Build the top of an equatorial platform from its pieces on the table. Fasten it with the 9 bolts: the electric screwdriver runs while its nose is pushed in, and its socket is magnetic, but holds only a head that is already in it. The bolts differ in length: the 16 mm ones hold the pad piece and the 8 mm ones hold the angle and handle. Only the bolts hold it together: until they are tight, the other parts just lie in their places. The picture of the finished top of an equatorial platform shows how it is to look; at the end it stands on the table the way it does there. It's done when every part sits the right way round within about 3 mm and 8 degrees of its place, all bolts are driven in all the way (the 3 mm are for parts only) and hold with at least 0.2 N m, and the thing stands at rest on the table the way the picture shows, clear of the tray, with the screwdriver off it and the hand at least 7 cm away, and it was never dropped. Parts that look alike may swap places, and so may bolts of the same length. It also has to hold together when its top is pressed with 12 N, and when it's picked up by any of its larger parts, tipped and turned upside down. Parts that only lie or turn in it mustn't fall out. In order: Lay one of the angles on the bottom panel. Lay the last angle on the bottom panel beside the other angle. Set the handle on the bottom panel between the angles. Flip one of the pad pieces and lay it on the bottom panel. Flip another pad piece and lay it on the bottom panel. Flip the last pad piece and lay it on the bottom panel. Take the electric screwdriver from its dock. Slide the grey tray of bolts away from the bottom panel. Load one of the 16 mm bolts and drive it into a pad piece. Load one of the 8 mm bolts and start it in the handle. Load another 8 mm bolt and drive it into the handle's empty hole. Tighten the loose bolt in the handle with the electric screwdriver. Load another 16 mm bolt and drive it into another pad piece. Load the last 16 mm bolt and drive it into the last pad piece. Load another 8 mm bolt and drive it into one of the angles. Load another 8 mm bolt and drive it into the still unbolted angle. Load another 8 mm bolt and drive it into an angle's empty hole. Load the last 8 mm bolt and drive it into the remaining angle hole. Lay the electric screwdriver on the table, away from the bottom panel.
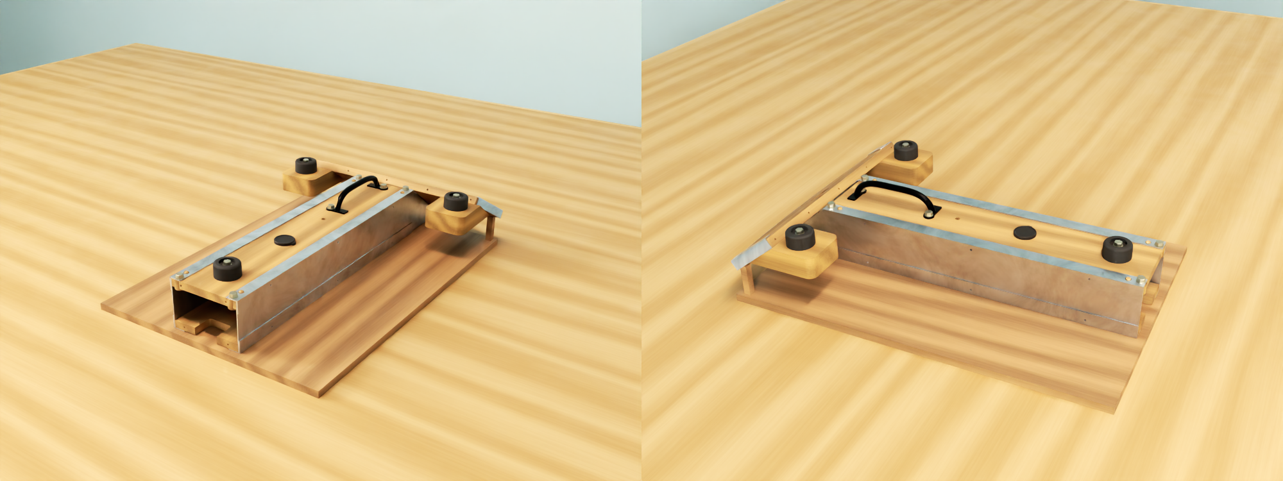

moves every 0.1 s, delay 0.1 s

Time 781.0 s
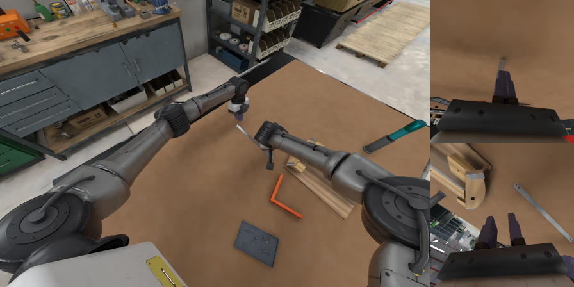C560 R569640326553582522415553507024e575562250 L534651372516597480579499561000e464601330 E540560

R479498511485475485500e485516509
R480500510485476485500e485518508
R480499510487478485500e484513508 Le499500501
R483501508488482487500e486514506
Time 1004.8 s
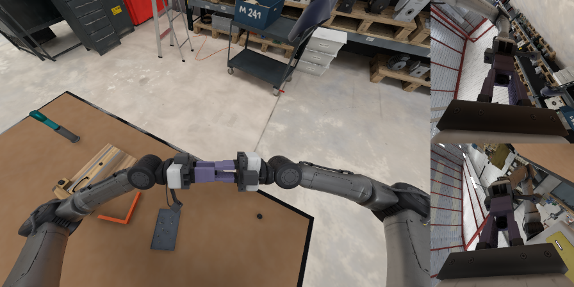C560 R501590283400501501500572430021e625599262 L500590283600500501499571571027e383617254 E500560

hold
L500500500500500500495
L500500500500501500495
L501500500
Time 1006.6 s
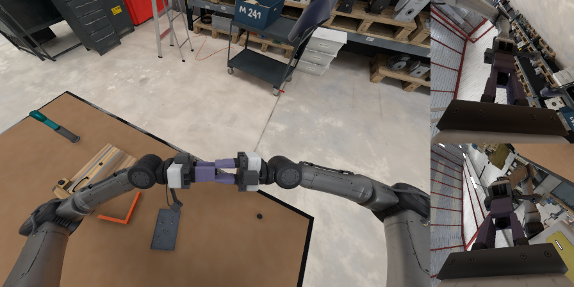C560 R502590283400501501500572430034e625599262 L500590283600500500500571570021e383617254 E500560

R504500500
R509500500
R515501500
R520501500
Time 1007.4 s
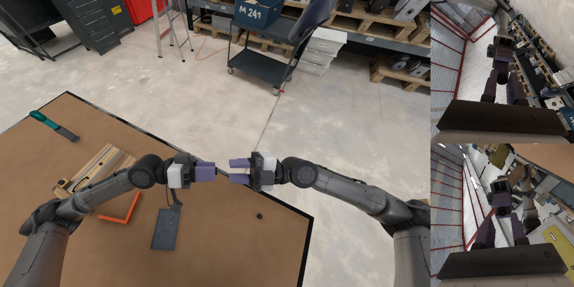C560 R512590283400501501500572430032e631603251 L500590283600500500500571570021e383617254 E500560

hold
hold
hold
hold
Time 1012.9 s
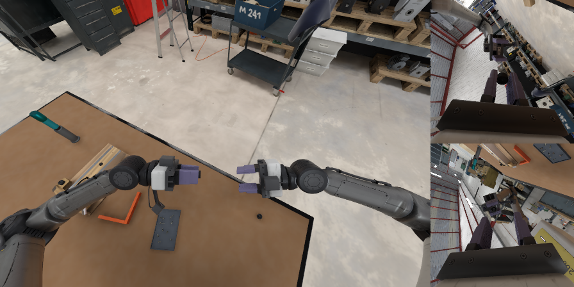C560 R519603280404528501517560421044e638591249 L486597282599517501487572568021e373610246 E500560

R516540497488506472500 L455522496497500515500
R518540498488508472500 L455521497497499515500
R520540498489508472500 L455520497497499516500
R519539498491508472500e492497514 L455521497497499516500
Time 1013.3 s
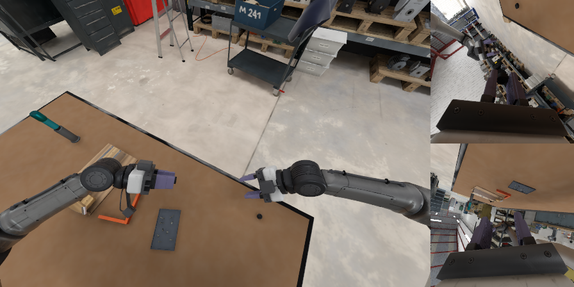C560 R527620279424564501528535411044e638583252 L466607280592539501470570565021e360598233 E500560

R517538497492509473500 L454522497498499515500
R516536494493510474500 L453523497498499515500
R516536489494511475500 L452523498497498515500
R517534483495511475500 L453522499498498515500
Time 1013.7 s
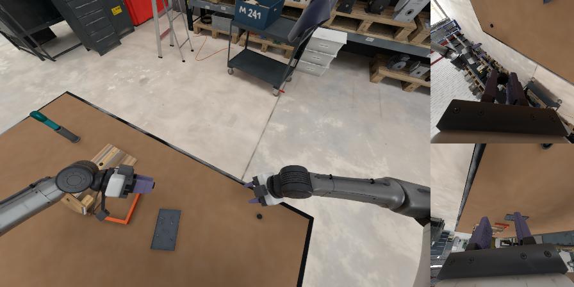C560 R534637277455589501525514404044e634584258 L446617279581559501453564561021e353585222 E500560

R518533479496510475500 L453522498498498516500
R517529477497509478500 L454523496498498516500
R515527476498508482500e488514509 L454524495498498515500
R512524478499506487500 L455523495498498515500
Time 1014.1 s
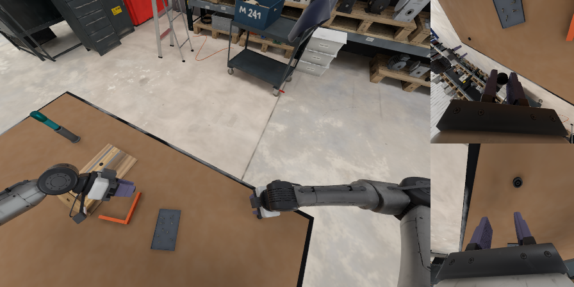C560 R541650268488599501512502401044e628590263 L425627278565576501438553558021e350573214 E500560

R508522482499504491500 L455521496498498516500
R505519488499502495500 L455520496498497516500
R503515493500501497500 L455519496499497515500
R502510497 L456517495499498515500
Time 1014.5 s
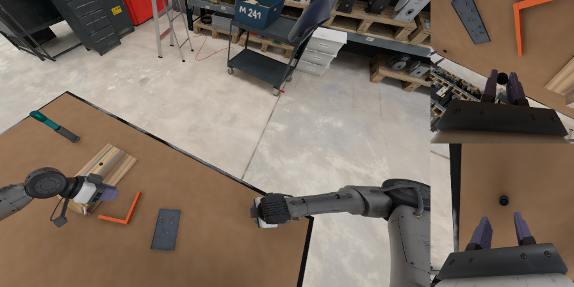C560 R544659261500600500507500400044e625596264 L405636276546589501425539554021e349565210 E500560

R500507499 L455516496499497516500
L453517497499497516500
R500501500 L453519498499497515500
L454520500500497515500
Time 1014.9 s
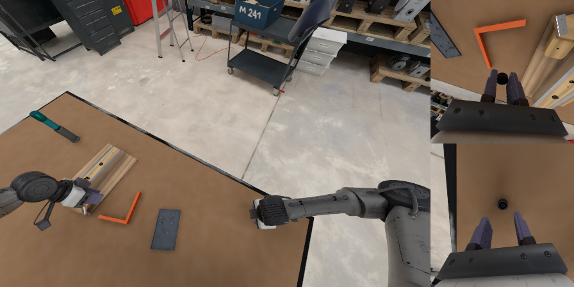C560 R544662261500600500506500400044e624598263 L385643274524597501416521550021e349560207 E500560

L457519500500498514500
L464515500500498512500
L471512499500498510500
L480509499500498507500
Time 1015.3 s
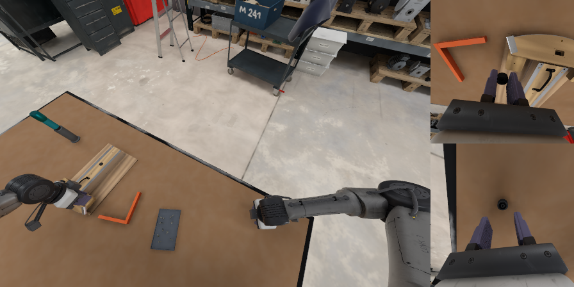C560 R545662261500600500506500400044e625598263 L367651274505600501412504547021e349561207 E500560

L488505499500499504500
L494502500500500502500
L498500500500500501500
hold
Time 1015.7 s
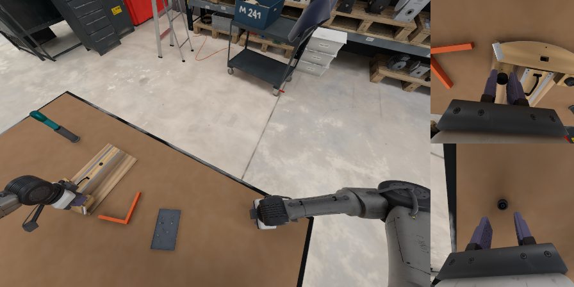C560 R545662260500600500506500400044e625598263 L363653274500600501411499546021e349562207 E500560

L501500500
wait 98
L500501500
L500503499
L500507499
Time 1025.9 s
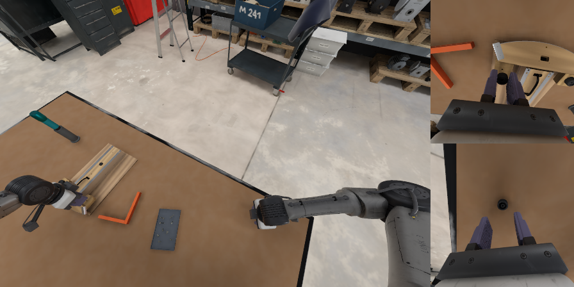C560 R545662261500600500506500400044e625598263 L363653274500600501411499546021e349562208 E500560

L500510500
L500511500
L500510500
L500507500
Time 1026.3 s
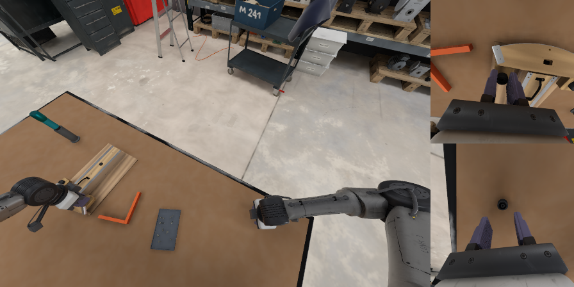C560 R545662261500600500506500400044e625598263 L363657273500600501411499546021e349564208 E500560

L500504499
L500502499
hold
hold
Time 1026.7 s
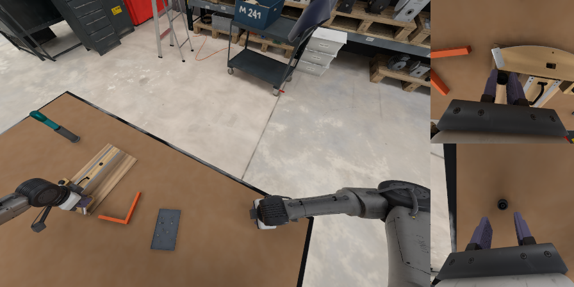C560 R545662260500600500506500400044e625598263 L363659273500600501411499546021e349565209 E500560

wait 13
L500500501
L500500502
hold
hold
hold
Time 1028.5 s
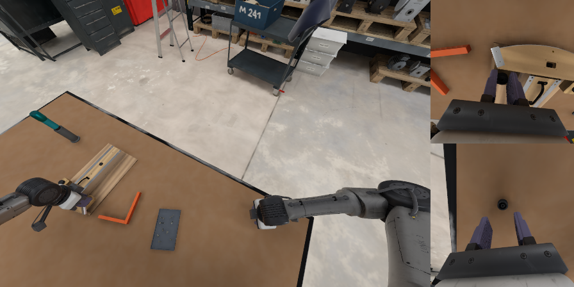C560 R545662261500600500506500400044e625598263 L363659274500600501411499546021e349566209 E500560

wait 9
L500500500500500500514
L500500500500500500509
hold
hold
hold
hold
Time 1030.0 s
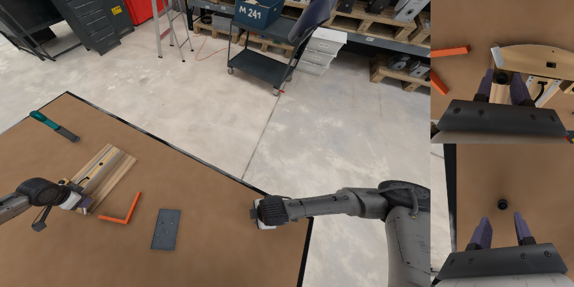C560 R545662261500600500506500400044e625598263 L363659274500600501411499546032e349566209 E500560

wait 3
L499497500
L499493500
L499488500
L499484500
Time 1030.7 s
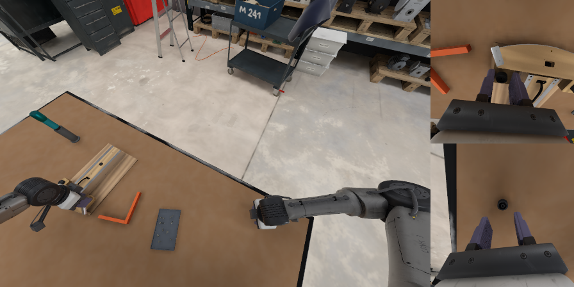C560 R545662261500600500506500400044e625598263 L363658274499600501411499546030e349565208 E500560

L499480500
L500480500
L500485500e500494495
L501492500
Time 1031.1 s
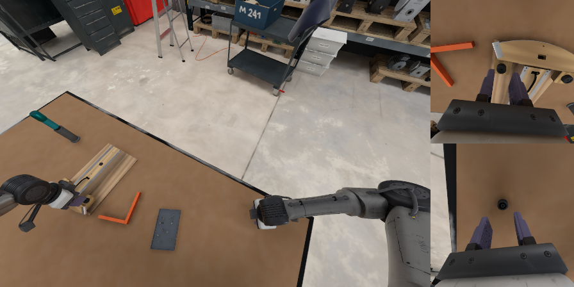C560 R545662261500600500506500400044e625598263 L362650274499600501411499546030e349559207 E500560

L501497500
hold
hold
hold
hold
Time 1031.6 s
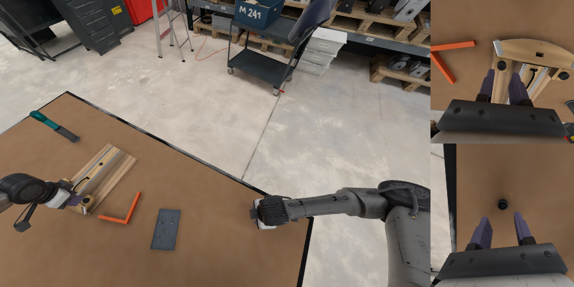C560 R545662260500600500506500400044e625598263 L363647274500600501411499546030e349559206 E500560

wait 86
R500500500500500500495
R501502500
R503506500500500500495
R507510499
R510514498500500500495
R510515498
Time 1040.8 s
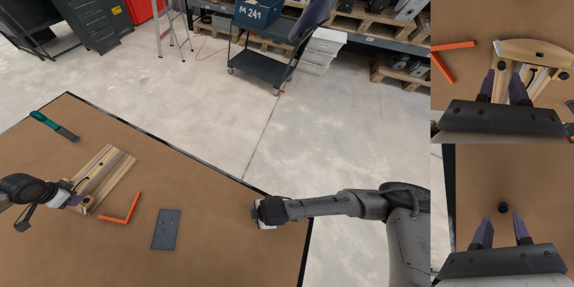C560 R546664260500600500506500400039e626598262 L362647274499600501411499546030e349559206 E500560

R507514499500500500495
R503510499
R500506500
R499503500500500500496
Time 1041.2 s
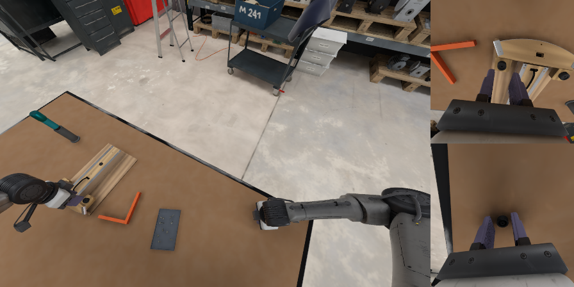C560 R549670260500600500507500400034e627600259 L362647274500600501411499546030e349559206 E500560

hold
hold
R500500500500500500506
hold
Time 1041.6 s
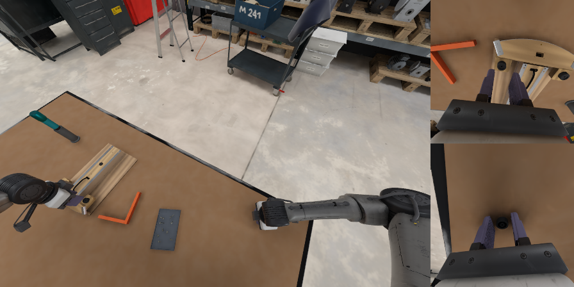C560 R549671260500600500506500400034e627600259 L362647274500600501411499546030e349559206 E500560

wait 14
R500500500500500500495
hold
R500500500500500500495
hold
R500500500500500500504
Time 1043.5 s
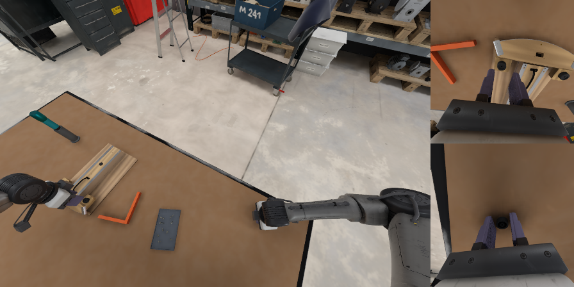C560 R549671260500600500506500400025e627600259 L362647274500600501411499546030e349559206 E500560

R500500500500500500504
R500500500500500500504
R500500500500500500504
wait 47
R500499501 L501499500500500500505
R500497502 L506498500500501498500
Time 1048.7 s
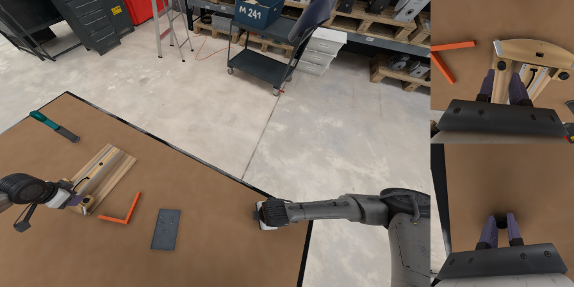C560 R549671260500600500506500400020e627600259 L362647274500600501411499546030e349559206 E500560

R499494503 L511495501500501496500
R499490505 L520492502500501493500
R498486507 L528490502500502490497
R498482510 L535487503500502488500
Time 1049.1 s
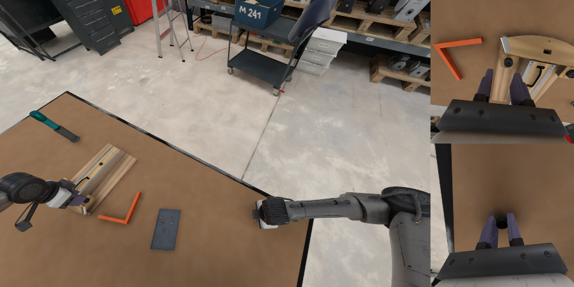C560 R549668261500600500507500400020e627599260 L368645274506600501412505547035e349558206 E500560

R497478512500500501500 L539484503501502486500
R494477512500498504500 L543481504501503484500
R490476512500497507500e503484505 L544479504501503483500
R485473514501495511500 L545479503501503483500
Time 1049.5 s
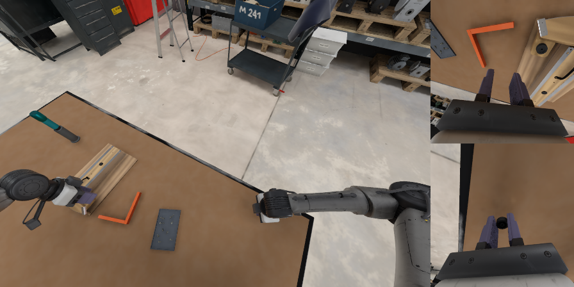C560 R547659266498600500508501400020e628594262 L384638275526597501416522550032e349559206 E500560

R480469516502492516500 L546479503501503483500
R477466516502490521500 L545480503501503483500
R476464515503490524500 L544480503502503483500
R475462514505489526500 L546479504502503483500
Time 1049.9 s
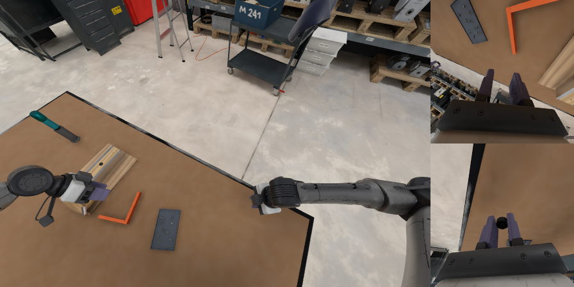C560 R539646272475597501518505402020e630587262 L404629277549587501427541554032e349561207 E500560

R473461511506488528500 L547478505502503483500
R472462508507489528500 L547479505502502483500
R472463506507491527500 L546480504502502482500
R470462505509491527500 L545479502503502482500
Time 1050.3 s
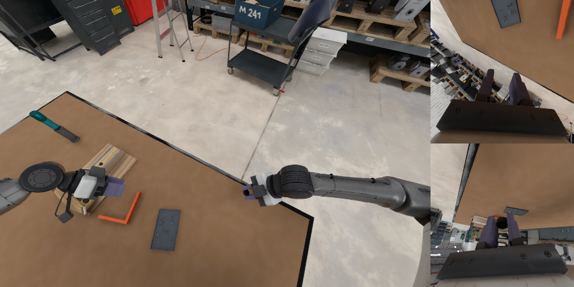C560 R528629277439579501529523407020e634584258 L424620279570572501441556559032e349568212 E500560

R469460505510492528500e498503501 L544478502503502483500
R471460504510493528500 L543478503503502483500
R473460504511494527500 L543478504503502483500
R473460506512495527500 L542480504503501483500
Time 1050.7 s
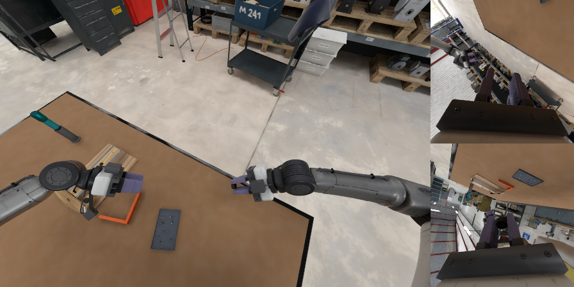C560 R515612279412548500526547416020e634585258 L444611280586551501460566563032e351579219 E500560

R474460507511497526500 L541480504503501484500
R479467506509498522500 L542479504503501484500
R484476505508498517500 L544478504503501483500e518533528
R490484504505499512500 L544479503503501483500
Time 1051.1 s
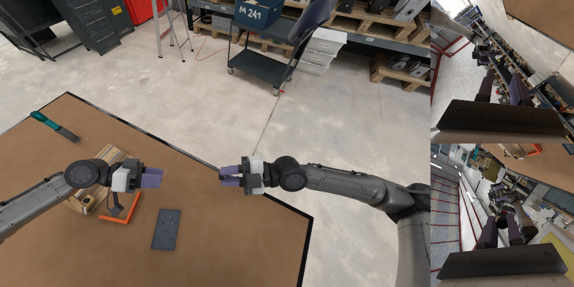C560 R505596282401513500509567426020e628596260 L463602282596528501478571567032e357593229 E500560

R494490502503500508500 L541481502503500485500
R497495501502500504500 L536485501502500488500
L531489501501500491500
L525492502501500495500
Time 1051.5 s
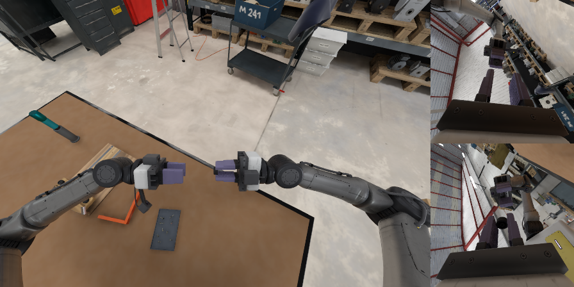C560 R502590283400501500501572430020e624604260 L481593282600506501495571570032e367605241 E500560

L519495501501500497500
L512498500
L507500500
hold
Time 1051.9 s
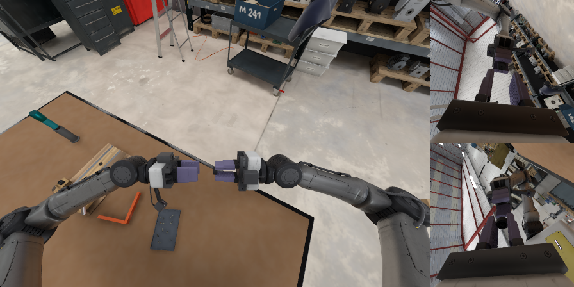C560 R502590283400501500501572430020e624604260 L490590283600500501499571571032e373609248 E500560

hold
hold
L500500500
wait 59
L501500500
L504500500
L509500499e503496508
